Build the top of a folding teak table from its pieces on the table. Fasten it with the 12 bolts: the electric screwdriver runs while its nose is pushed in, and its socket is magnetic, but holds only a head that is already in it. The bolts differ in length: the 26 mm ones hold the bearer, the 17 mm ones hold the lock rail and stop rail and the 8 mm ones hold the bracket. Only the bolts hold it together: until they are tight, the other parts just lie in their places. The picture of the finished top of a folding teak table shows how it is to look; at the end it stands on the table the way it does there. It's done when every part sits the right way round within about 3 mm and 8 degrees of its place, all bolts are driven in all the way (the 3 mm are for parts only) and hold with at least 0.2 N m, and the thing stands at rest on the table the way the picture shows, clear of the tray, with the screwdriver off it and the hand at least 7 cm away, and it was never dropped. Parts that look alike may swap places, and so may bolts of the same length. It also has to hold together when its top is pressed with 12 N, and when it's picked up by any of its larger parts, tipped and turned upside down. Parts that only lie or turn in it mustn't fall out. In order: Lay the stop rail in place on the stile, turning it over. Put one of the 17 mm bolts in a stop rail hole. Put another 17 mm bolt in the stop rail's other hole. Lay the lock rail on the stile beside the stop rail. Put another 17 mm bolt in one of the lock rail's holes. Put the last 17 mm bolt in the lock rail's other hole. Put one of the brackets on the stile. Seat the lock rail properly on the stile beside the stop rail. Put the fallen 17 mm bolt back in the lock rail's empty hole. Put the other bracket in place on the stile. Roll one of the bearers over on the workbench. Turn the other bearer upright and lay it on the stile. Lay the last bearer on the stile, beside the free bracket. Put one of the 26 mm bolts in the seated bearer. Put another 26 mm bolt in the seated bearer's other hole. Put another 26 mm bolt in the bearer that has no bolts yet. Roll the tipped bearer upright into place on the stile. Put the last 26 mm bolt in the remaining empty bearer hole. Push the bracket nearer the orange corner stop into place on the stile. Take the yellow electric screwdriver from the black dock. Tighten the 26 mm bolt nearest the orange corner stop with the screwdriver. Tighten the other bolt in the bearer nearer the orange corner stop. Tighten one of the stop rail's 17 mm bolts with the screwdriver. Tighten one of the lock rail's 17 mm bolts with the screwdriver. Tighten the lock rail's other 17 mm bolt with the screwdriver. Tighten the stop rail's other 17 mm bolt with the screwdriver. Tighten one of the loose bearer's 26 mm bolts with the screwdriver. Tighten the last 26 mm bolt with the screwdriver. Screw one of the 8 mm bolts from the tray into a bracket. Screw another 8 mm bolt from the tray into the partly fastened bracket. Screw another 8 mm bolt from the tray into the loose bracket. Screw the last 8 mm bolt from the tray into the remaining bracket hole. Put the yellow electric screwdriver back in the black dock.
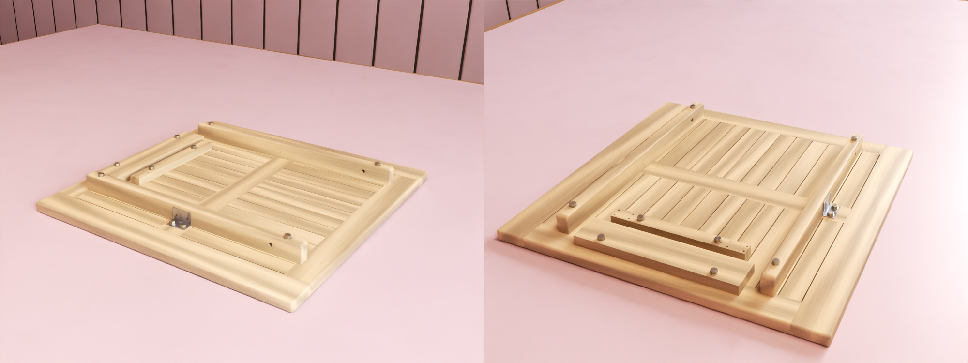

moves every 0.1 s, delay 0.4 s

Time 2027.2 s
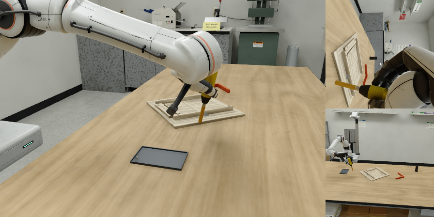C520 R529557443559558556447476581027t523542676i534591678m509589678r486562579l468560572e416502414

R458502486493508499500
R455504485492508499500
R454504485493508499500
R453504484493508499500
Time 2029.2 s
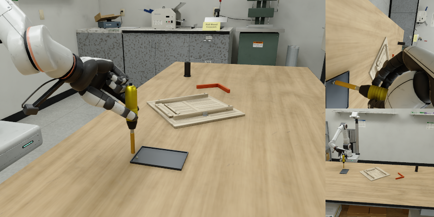C520 R474566422577563510481507598027t523542676i534591678m509589678r486562579l468560572e360464429

R499499499
hold
hold
hold
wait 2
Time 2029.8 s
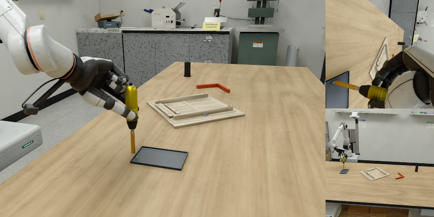C520 R474566422577563510481507598027t522542677i534591678m509589678r486562579l468560572e360464429

hold
hold
hold
Rt500510497
hold
hold
Rt500510498
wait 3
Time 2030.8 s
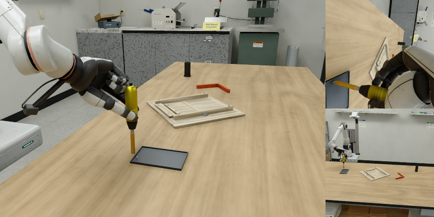C520 R474566422577563510481507598027t522542676i534591678m509589678r486562579l468560572e360464429

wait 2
R499499501
R497503503
R496506504
R497506503
R498504502
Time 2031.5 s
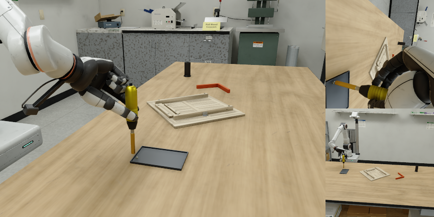C520 R474566422577563510481507598027t522542677i534591678m509589678r486562579l468560572e360464429

R498502501
hold
hold
hold
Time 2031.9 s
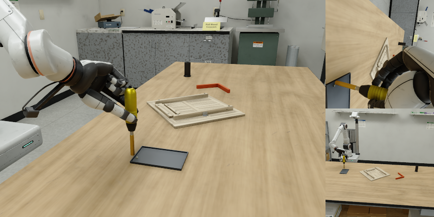C520 R473568424577563510481507598027t522542677i534591678m509589678r486562579l468560572e360464429

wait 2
R499499500
R499501500
R499502500
R499501500
R499500499
R499501499
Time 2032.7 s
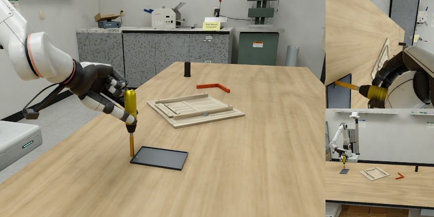C520 R473569424577563510481507598027t522542677i534591678m509589678r486562579l468560572e360464429

R499499500
hold
hold
hold
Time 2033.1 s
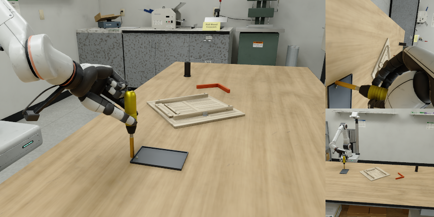C520 R473570424577563510481507598026t522542677i534591678m509589678r486562579l468560572e361464429

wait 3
R500498499
R502498499
R503498498
R502498498
R501498498
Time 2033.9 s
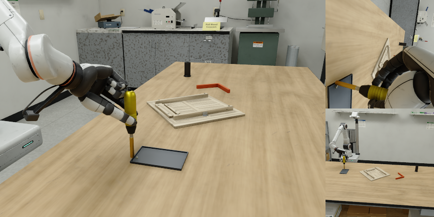C520 R473570424577563510481507598027t522542677i534591678m509589678r486562579l468560572e361464429

R502499498
R502499497
R502499497
R502498498
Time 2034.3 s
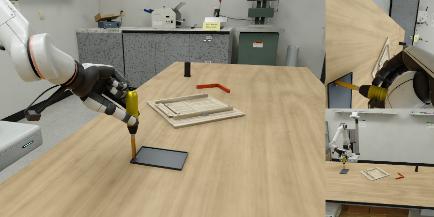C520 R474570423577563510481507598027t522542677i534591678m509589678r486562579l468560572e362464428

R502498499
R502499499
R502499499
R503498499
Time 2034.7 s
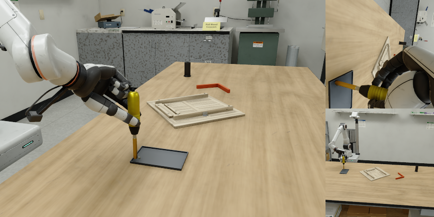C520 R476570422577563510481507598027t522542677i534591678m509589678r486562579l468560572e363464428

R503498499
R502498500
R500497500
R499493500
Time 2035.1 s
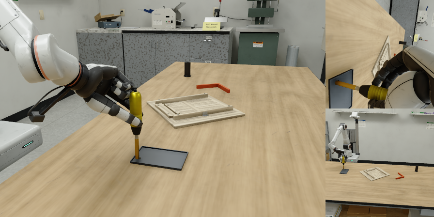C520 R477570422577563510481507598027t522542677i534591678m509589678r486562579l468560572e364465427

R498488500
R498490500
hold
hold
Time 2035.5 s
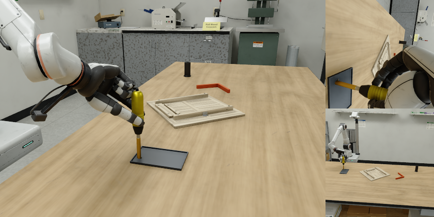C520 R478569421577563510481507598027t522542677i534591678m509589678r486562579l468560572e364465427

hold
hold
R499498500
hold
R499498500499499499500t500516496i499492498m500493497r500499501l501499501
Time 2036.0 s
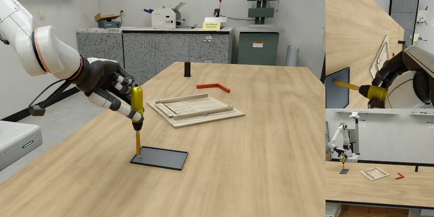C520 R478566421577563510481507598027t522542677i534591678m509589678r486562579l468560572e363464428

R500499499498498498500t501524492i498488496m500489495
R501499498497497497500t501525492m500488495
R502500497495494495500t501525492i498487496r499500499
R502500497492492493500
R503500496490490491500
R504500496490489491500m499488495r500501499
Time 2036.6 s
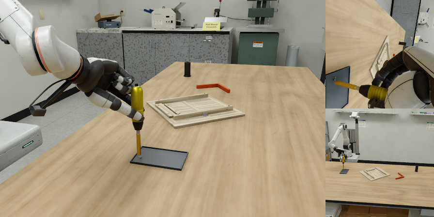C520 R478566421578562511479510597025t523543676i534591678m509589678r486561580l469559573e363464428

R504500495490489491500
R504500496490489491500
R504500496490489491500
R503500496490489491500
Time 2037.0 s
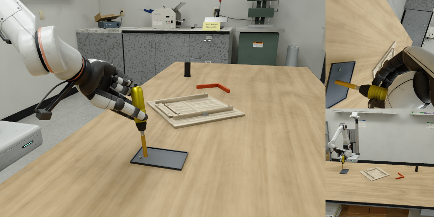C520 R480566420583554514468524592025t523543676i534591678m509588678r485561580l469559573e364465427

R503500496490489490500
R504500496490489491500
R504500496490488491500
R504499496490488491500
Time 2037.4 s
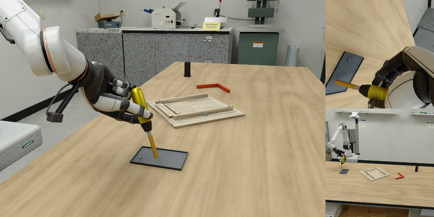C520 R482567418587545522458543580025t523543676i534591678m509588678r485561579l469559572e366465426

R503499496490488491500
R503499497490488491500
R504500497491489491500
R504499497491488491500
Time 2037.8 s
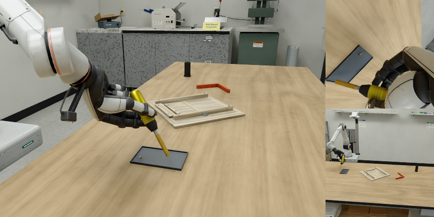C520 R485567417588536532452560564025t523543676i534591678m509588678r485561579l469559572e368466425

R503499497491488491500
R503499497491488492500
R503500497491488492500
R503500497490488491500
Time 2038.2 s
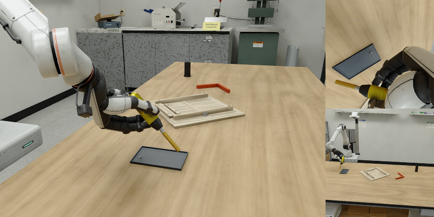C520 R486567417585529543452575544025t523544676i534591678m509588678r485561579l469559572e370467423

R503499497491488491500
R503499497491487492500
R503500497491487492500
R503499498491487492500
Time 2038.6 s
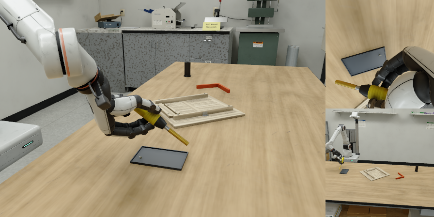C520 R488567416579525556455586524025t523544676i534591678m509588678r485561579l469559572e372468422

R502500498491487492500
R503500497492487492500
R503500497492487492500
R503499497491487491500
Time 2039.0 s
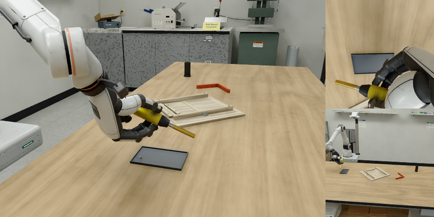C520 R489567415569524568464593503025t523544676i534591678m509588678r485561579l469559572e375469421

R502500498491487492500
R501500498492487493500
R502500498492486492500
R502500498492486492500
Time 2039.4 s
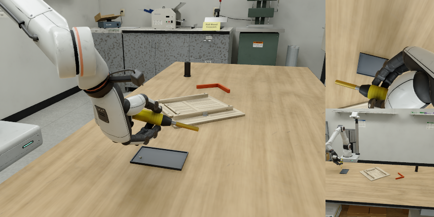C520 R490568414557526578478596484025t522544676i534591678m509588678r485561579l469559572e378470419

R502500497492486493500
R501500497492486493500
R501500497492486492500
R501501498492486493500
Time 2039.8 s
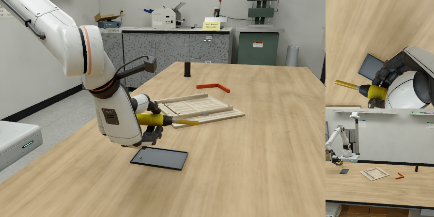C520 R490569414542531585494595469025t522544676i534591678m509588678r485561579l469559572e380472418

R502501497492486493500
R502501497492486493500
R501500497492486493500
R501500497493486493500
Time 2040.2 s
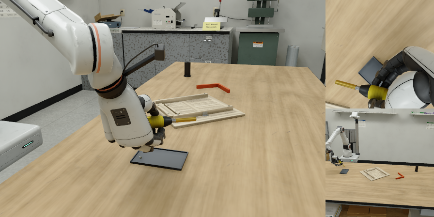C520 R491570413526538589513590458025t522544676i534591678m509588678r485561579l469559572e383473417

R501501497493486494500
R501501497492486494500
R501500497492485494500
R501500496492485494500
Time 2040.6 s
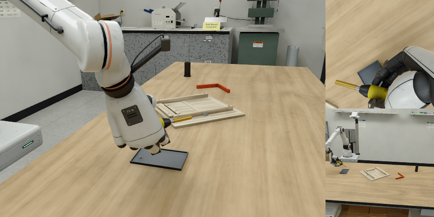C520 R491571412512546588529583453025t522544676i534591678m509588678r485561579l469559572e385474416

R502501496493485494500
R501501496493485494500
R501501496493485494500
R501501496493485494500
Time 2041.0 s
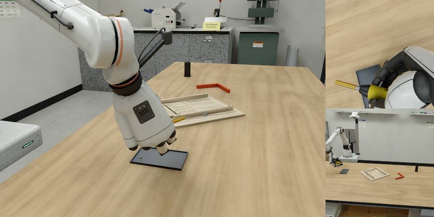C520 R491573410495557582549573453025t522544676i534591678m509588678r485561579l469559572e388476416

R501501496493485495500m499487495
R501501496492484495500
R502501496493485495500
R502501495493484495500
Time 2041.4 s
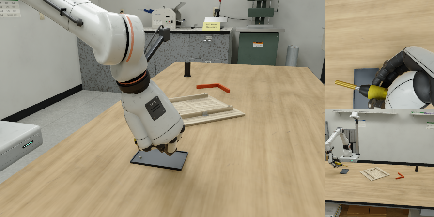C520 R491574407481566573566563459025t522544676i534591678m509588678r485561579l469559572e390477415

R501501495493484495500
R501501495493485495500
R500501495493485496500
R501500495493484496500
